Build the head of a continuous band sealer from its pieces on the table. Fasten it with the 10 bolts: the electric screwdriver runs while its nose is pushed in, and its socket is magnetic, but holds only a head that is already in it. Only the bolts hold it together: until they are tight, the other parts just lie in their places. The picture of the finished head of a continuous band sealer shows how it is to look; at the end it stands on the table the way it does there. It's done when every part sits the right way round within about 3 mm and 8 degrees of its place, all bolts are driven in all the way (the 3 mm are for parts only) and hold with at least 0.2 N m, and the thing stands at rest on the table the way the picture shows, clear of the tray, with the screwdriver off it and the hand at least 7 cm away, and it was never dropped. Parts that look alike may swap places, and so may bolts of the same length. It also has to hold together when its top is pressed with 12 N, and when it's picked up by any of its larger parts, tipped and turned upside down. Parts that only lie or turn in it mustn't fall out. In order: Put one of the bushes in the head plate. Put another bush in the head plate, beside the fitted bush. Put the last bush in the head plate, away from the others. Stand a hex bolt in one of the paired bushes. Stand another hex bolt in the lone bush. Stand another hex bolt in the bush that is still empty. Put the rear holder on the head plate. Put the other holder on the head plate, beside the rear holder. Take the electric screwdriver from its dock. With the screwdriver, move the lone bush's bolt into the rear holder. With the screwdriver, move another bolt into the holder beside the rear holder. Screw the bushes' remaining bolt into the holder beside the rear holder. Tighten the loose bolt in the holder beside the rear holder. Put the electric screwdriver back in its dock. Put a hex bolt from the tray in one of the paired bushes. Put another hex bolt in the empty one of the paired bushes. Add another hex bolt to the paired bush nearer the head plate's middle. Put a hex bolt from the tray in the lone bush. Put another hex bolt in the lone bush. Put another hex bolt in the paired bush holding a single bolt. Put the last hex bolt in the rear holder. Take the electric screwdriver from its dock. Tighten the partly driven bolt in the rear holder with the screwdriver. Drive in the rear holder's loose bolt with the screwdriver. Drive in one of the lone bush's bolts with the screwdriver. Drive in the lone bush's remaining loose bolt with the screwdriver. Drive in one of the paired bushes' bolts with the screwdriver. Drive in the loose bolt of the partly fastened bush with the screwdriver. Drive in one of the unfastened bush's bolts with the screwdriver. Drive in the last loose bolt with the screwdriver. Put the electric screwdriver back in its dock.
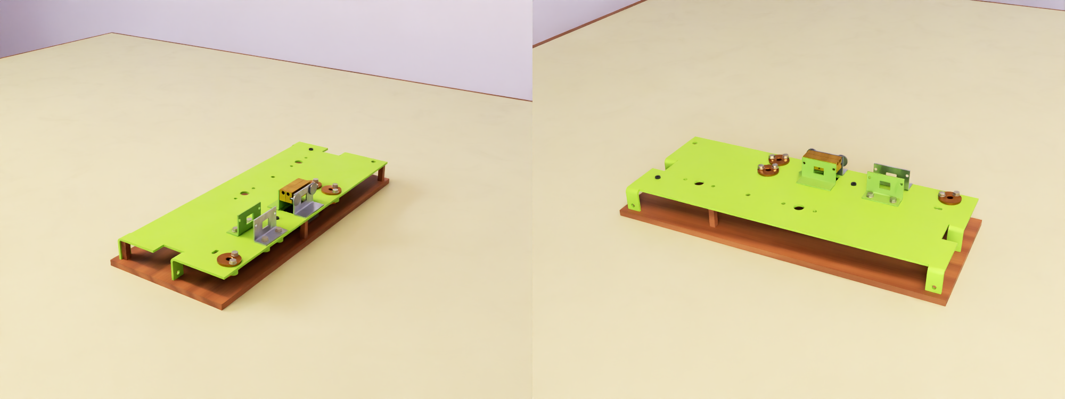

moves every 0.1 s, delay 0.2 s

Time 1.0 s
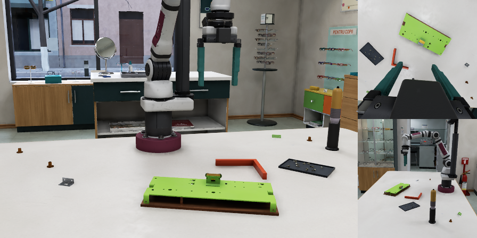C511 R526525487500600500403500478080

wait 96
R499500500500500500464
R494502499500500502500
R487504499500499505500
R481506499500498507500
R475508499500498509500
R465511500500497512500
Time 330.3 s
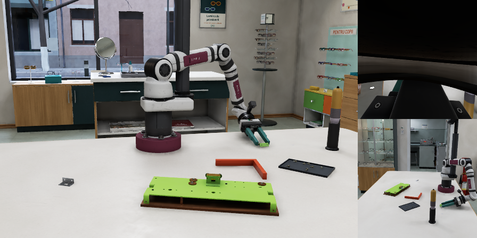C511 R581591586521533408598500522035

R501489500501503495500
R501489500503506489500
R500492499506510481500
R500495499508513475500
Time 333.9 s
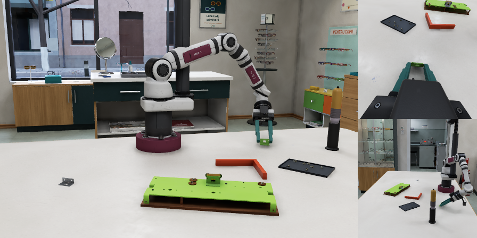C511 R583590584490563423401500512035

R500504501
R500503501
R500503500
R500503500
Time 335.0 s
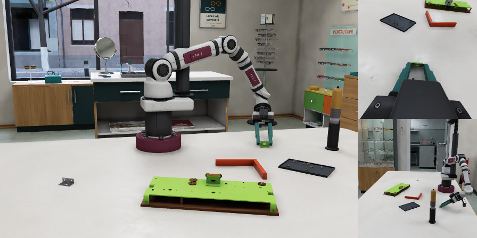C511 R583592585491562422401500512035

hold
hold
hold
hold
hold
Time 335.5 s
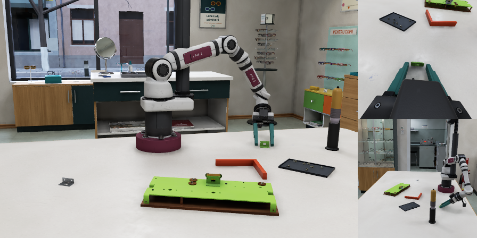C511 R583592585490563423401500513048

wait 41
R500500500500500500508
R501499500
R501498501
hold
R500497502
R500495503
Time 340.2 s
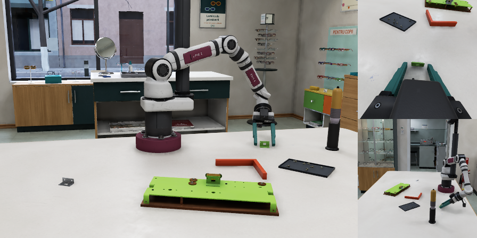C511 R583592585490563423401500513055

R500492504501500500500
R501490504503500501500
R501487504506500502500
R500486502514499502500
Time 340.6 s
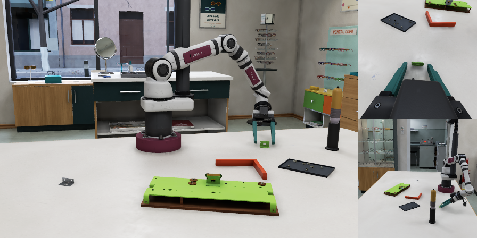C511 R583590586490564423401500512055

R499487499523499501500
R499489496527500499500
R499490495527502496500
R500494495522502495500
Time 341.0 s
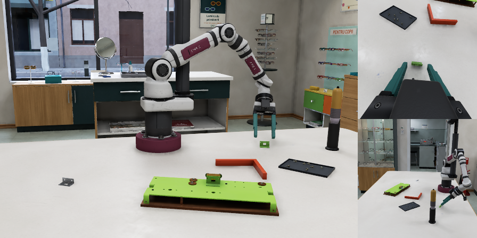C511 R583584586490580441401496510055

R501498497516502496500
R501503498509501497500
R500507499505501498500
R500508500
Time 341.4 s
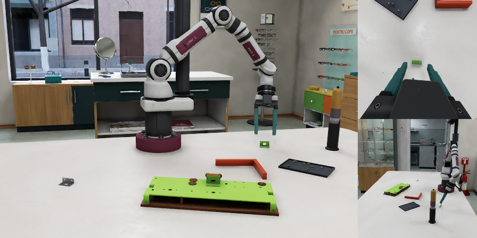C511 R583582585495594466401499512055

R500506500501500499500
hold
hold
hold
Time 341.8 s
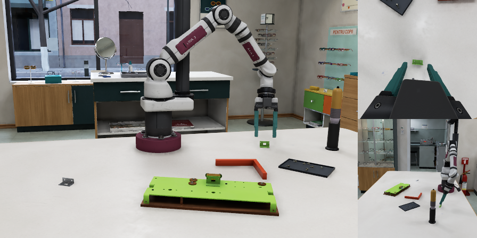C511 R583585584496595469401500512055

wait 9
R500501500500500500492
R500503499
R500505498
R499507498
R500508498
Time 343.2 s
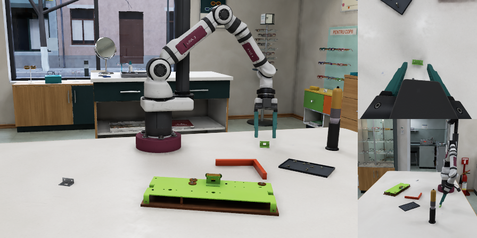C511 R583586584496595469401500512048

R500508498
R499509498
R499509499
R500507499
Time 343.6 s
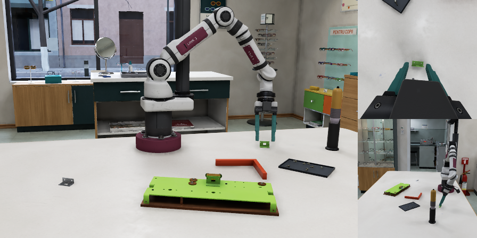C511 R583589583496595469401500512047

R501505499
R500504499
hold
R499501500
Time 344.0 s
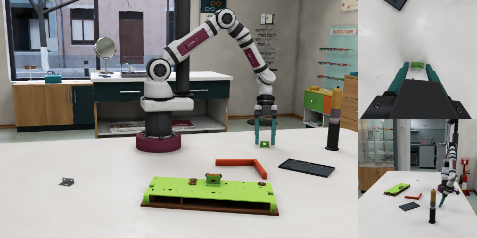C511 R583592583496595469401500512047

R499501500
hold
hold
R500500500500500501460
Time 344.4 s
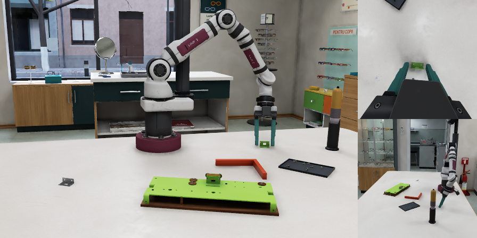C511 R582593583496595469401500512047

R500500500500500501460
R500500500500500500460
R500500500500500500490
R500500500500500500490
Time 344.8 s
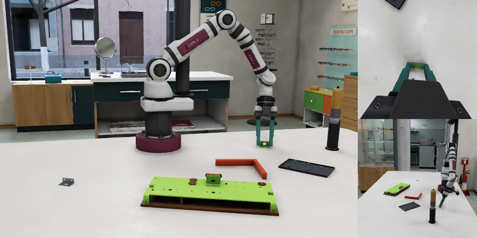C511 R582593583496595469401500512035

R500500500500500500490
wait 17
R500499500
R500497500
R500496499
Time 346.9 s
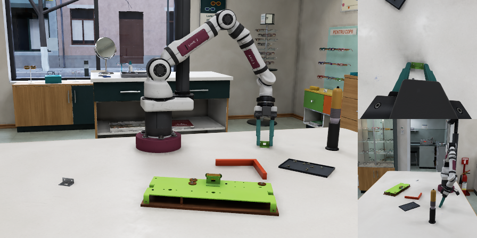C511 R582593583496595469401500512035

R500496499
R500495499
R500492498
R500488493
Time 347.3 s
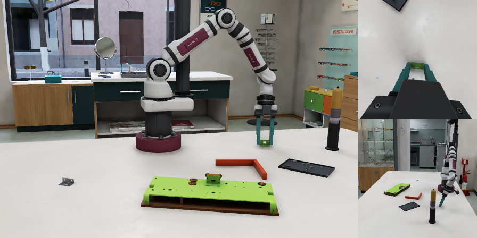C511 R582591582496595469401500512035

R500486485501500501500
R498487468
R495489453502501502500
R492491446502501502500
